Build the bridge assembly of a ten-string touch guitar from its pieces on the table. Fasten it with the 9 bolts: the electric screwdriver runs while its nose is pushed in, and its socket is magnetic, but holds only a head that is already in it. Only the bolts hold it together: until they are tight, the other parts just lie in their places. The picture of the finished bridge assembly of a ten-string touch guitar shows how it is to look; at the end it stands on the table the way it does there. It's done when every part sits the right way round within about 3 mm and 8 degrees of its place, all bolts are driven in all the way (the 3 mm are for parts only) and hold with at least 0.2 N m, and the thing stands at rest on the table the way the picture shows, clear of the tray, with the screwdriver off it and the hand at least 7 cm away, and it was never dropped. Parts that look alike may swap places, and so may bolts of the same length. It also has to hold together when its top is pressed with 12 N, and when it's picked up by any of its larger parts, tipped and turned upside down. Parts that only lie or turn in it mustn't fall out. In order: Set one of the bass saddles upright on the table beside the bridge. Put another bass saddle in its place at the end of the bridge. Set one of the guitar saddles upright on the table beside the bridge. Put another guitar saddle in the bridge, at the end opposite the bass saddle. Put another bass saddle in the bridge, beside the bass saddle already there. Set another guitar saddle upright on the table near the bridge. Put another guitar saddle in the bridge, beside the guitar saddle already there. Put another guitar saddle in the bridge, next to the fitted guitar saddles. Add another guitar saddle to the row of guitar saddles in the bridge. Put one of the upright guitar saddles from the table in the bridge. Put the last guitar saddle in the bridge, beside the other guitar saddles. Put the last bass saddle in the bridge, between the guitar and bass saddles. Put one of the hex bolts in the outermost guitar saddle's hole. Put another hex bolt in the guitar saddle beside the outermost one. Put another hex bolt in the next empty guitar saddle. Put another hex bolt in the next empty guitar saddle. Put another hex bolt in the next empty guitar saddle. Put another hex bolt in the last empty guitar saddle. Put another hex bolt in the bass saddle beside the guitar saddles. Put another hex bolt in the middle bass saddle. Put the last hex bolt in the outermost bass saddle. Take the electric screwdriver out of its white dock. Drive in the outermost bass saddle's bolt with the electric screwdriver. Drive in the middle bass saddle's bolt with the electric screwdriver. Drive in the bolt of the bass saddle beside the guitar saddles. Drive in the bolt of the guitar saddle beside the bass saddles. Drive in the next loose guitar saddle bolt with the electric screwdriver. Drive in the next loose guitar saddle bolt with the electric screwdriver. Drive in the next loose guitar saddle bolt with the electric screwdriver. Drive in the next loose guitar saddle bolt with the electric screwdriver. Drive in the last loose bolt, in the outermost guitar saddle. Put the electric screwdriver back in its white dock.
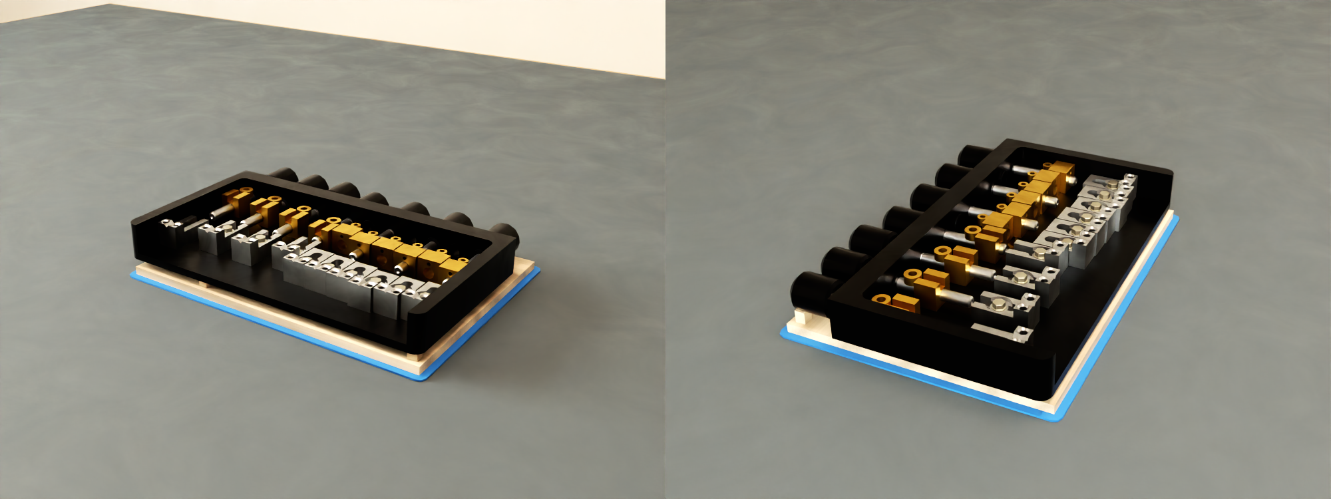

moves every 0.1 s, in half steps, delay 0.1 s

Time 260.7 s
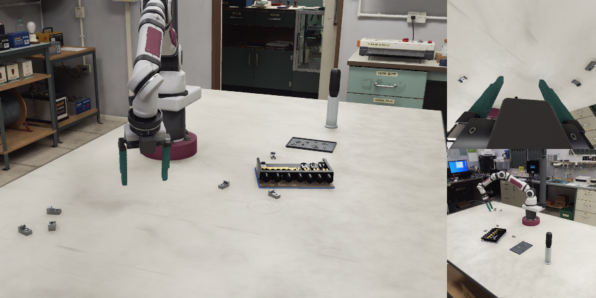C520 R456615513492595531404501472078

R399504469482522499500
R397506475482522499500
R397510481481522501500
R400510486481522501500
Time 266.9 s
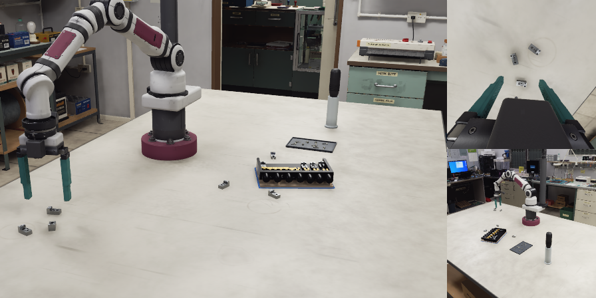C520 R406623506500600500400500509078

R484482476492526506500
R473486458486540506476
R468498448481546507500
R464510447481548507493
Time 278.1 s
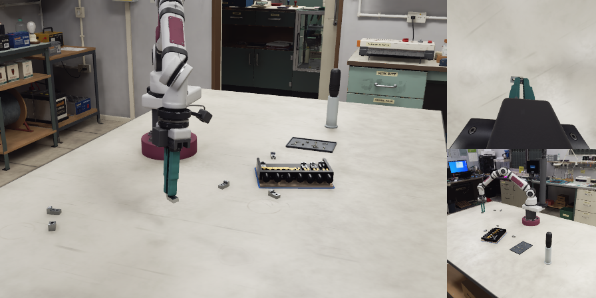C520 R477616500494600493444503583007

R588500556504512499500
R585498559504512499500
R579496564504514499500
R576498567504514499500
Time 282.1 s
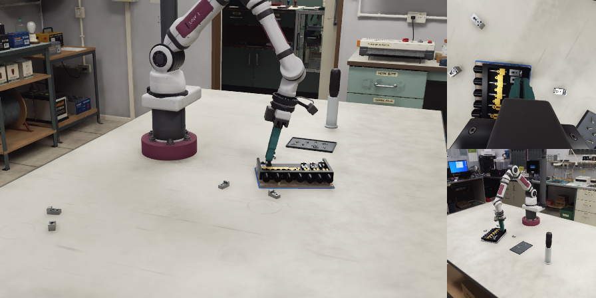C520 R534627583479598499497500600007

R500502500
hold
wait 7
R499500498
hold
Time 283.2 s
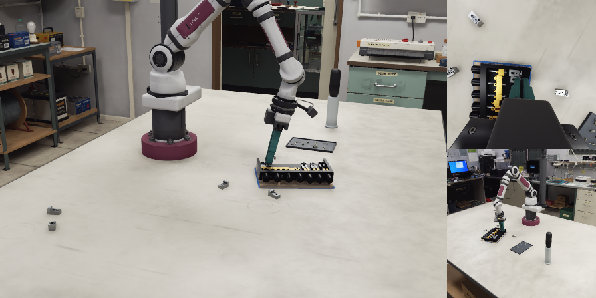C520 R534628582479598499497500600007

R499500498
hold
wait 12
R500500500500500500514
R500500500500500500505
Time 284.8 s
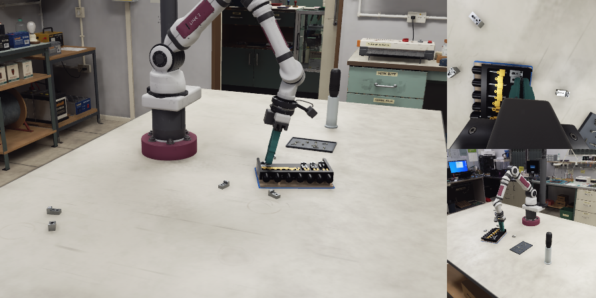C520 R534628582479598499497500600007

hold
hold
hold
hold
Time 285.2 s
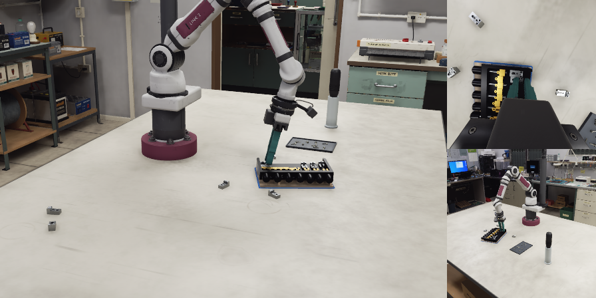C520 R534628582479598499497500600012

R501496498
R499480496
R494468486501498498500
R488468457503496497500
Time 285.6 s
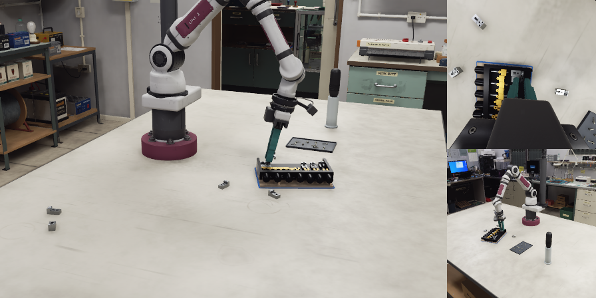C520 R534626581479598499497500600012

R483474432507496498500
R478482414507496496500
R472488406506494495500
R466492404504494495500
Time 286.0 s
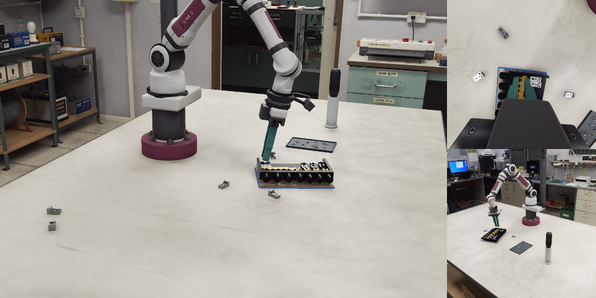C520 R530620566482598504494495600012

R461494407502496494504
R457496408501496496500
R453496408501496496511
R446498409499496496500
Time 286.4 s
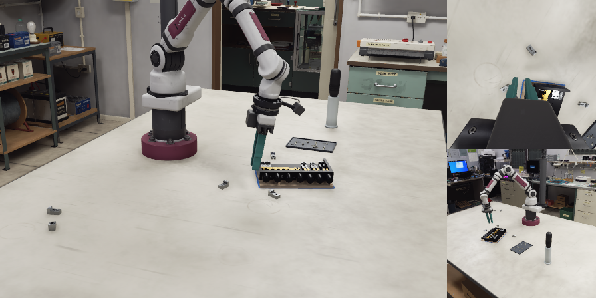C520 R521619546486599506491492599022

R439500411499496496507
R436500416499498496500
R432502421499498496507
R427502424499496496500
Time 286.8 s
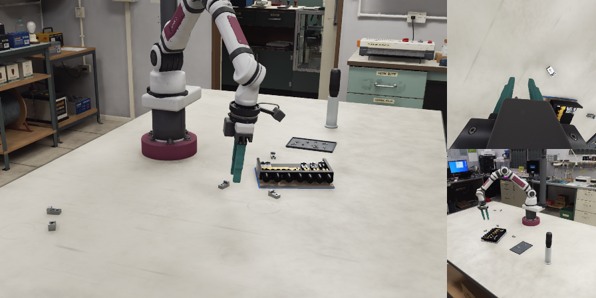C520 R508619528490599507488492599036

R424500427497496497507
R423498431497498497500
R420498434497498497506
R416502439499496498500
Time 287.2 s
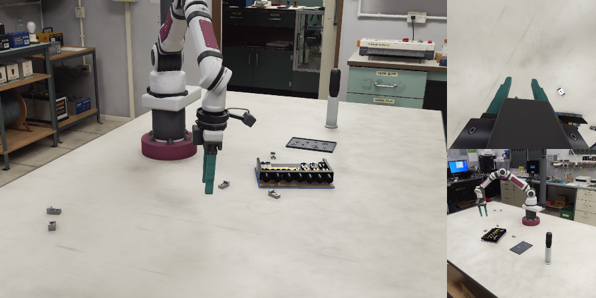C520 R492618512494600507486492599049

R413504442499496498500
R409506447497498497500
R407504455496498499500
R405504463496496499500
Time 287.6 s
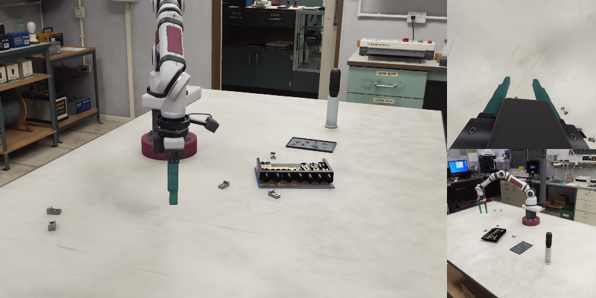C520 R473619501497600506484493598050

R401504468496496499500
R400506472496498499500
R401506474496498499500
R400510478496496499500
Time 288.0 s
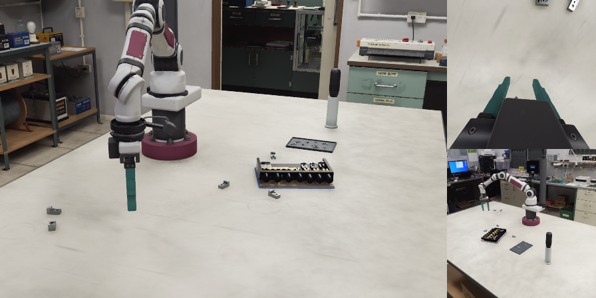C520 R452620494499600504482496598050

R401512483496496501500
R397512490496496501500
R397514496496496501500
R408516501496496501500
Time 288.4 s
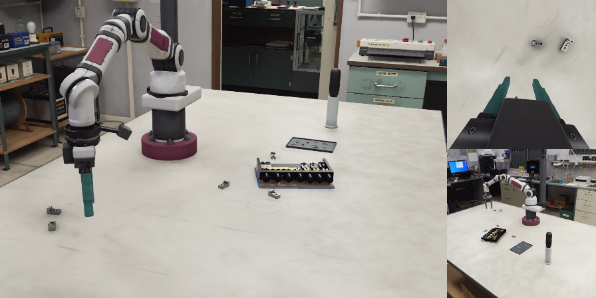C520 R430622491500600502479498598050

R421518505498496501500
R435520508498496501500
R452522508
R469522505
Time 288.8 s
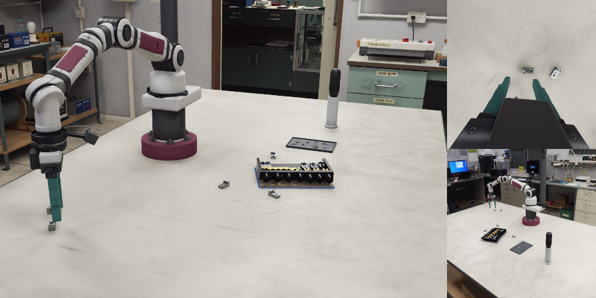C520 R414626493500600500476500597050

R485520502500498500500
R494512500
hold
hold
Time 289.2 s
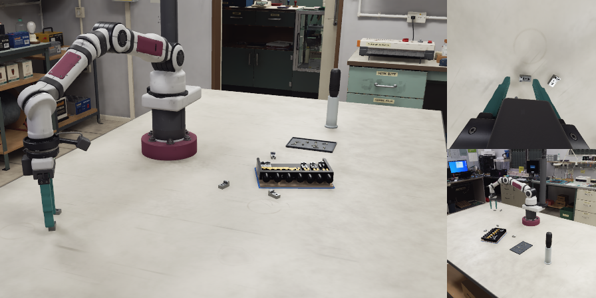C520 R411629493500600500475500597050

hold
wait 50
R500504500
R498510499500502500500
R501512498
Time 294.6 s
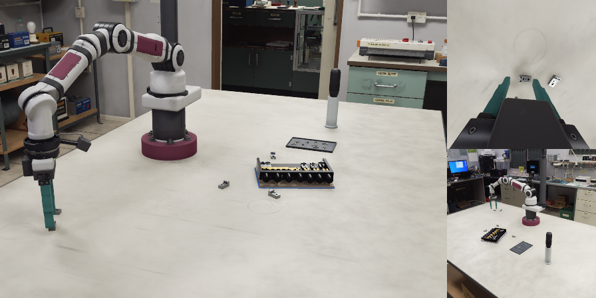C520 R411630493500600500475500597050

R501512498
R500510500
R500508500
R500504500
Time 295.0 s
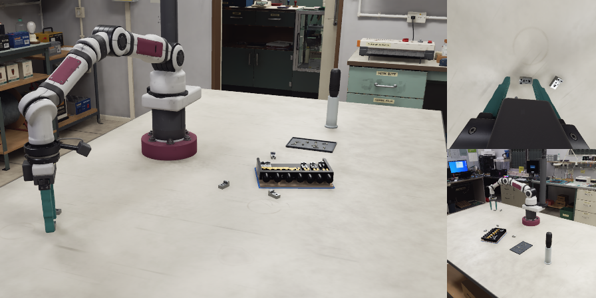C520 R411632493500600500476500597050

R500502500
R500500500500500500460
R500500500500500500460
R500500500500500500460
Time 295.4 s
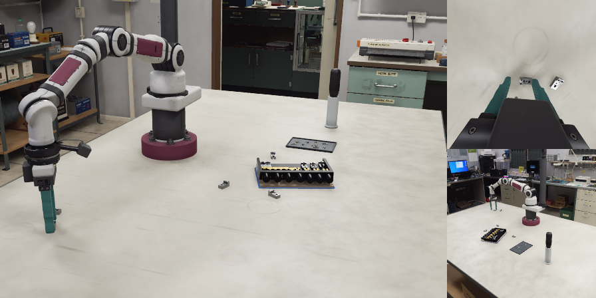C520 R411632493500600500476500597040

R500500500500500500468
hold
hold
hold
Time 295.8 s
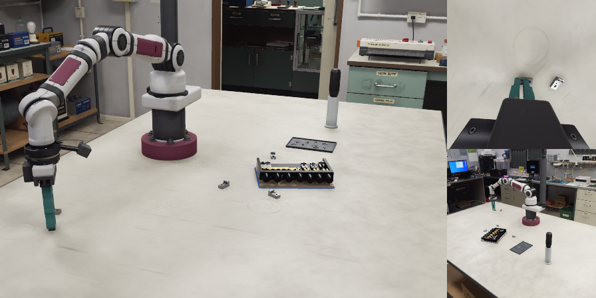C520 R411632493500600500476500597007

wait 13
R502494501
R505478497500498500500
R516464494500492500500
R543460490500482500500
R568462489500472500500
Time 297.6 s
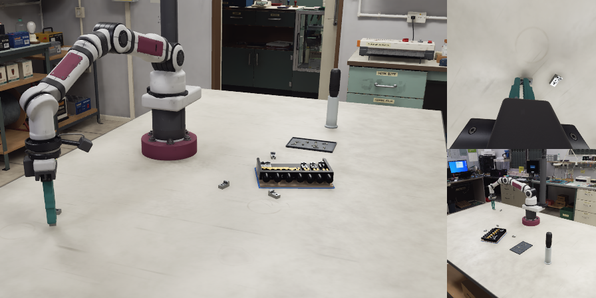C520 R413628492500600500473500596007

R586468493500464500500
R595474497501460498500
R597480504501458498500
R598482509501458498500
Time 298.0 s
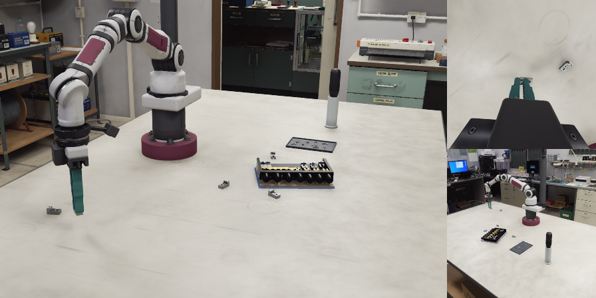C520 R430621491499600499451500587007

R597486512501458498500
R598492515502458499500
R599494517502458499500
R598494521501458498500
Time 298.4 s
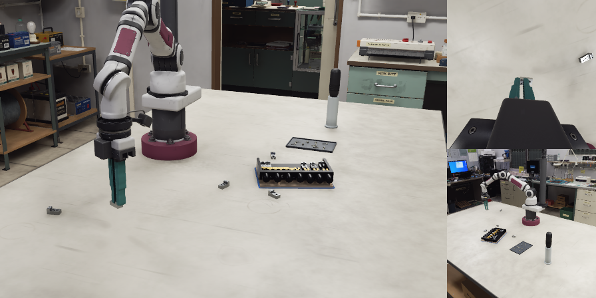C520 R451618493500600500426500567007

R598494530501456498500
R596494533501456498500
R595496539501456498500
R591496544502456499500
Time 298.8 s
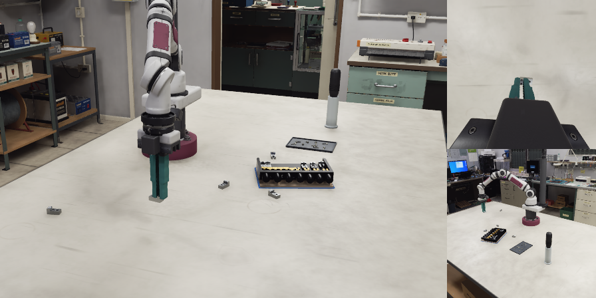C520 R472617499500600499408500540007

R588494548502456499500
R585494551501454498500
R583496557501454498500
R582498560502454499500
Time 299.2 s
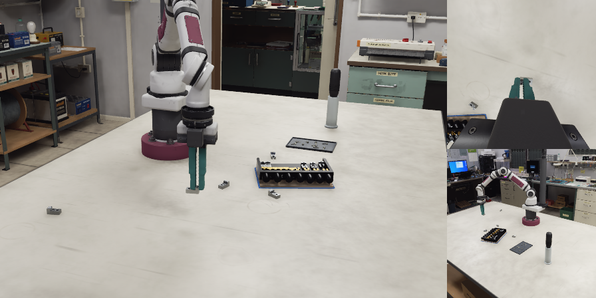C520 R491616509500600499400500508007

R579498564502454501500
R575500569502452499500
R570502573502450499500
R567502577501450498500
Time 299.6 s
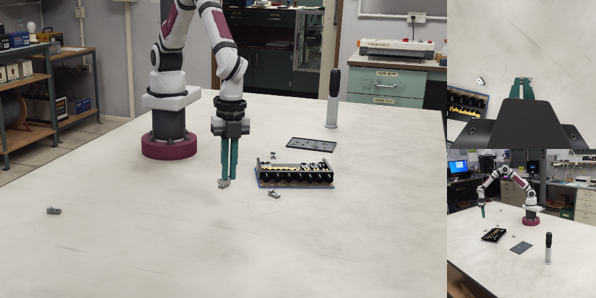C520 R508616522499600499404499473007

R562500579502450499500
R559500583502450499500
R553500587502448499500
R550502590502446499500
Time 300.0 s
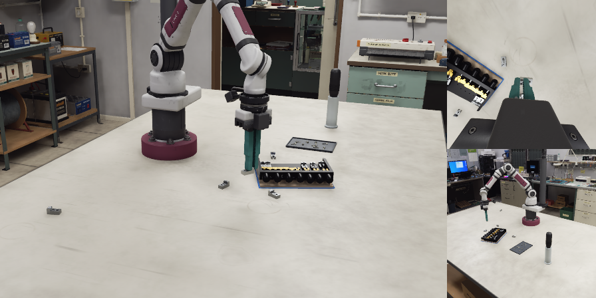C520 R521616539500600499420499440007

R547504592502446499500
R543506592502444501500
R537506593502442501500
R529508590502444499500
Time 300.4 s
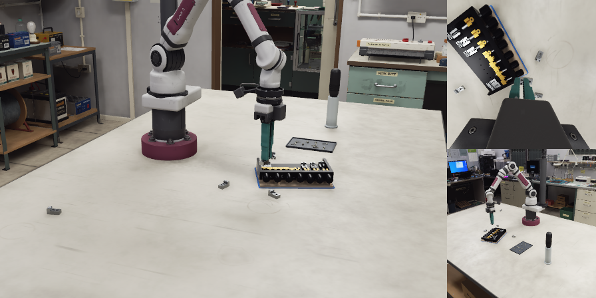C520 R532617559499600499451499413007

R523514582502448499500
R518518572504454499500
R514520558504462499500
R509522540502470499500
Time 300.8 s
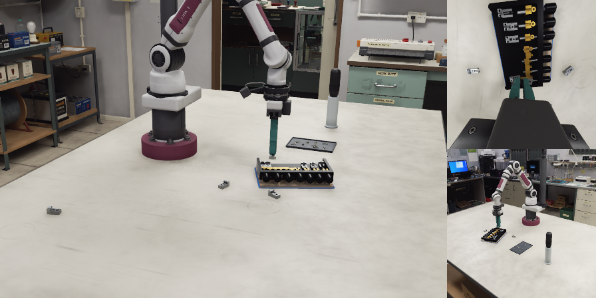C520 R537619577499600499487499401007

R506524523500482500500
R503520509500492500500
R501510502
hold
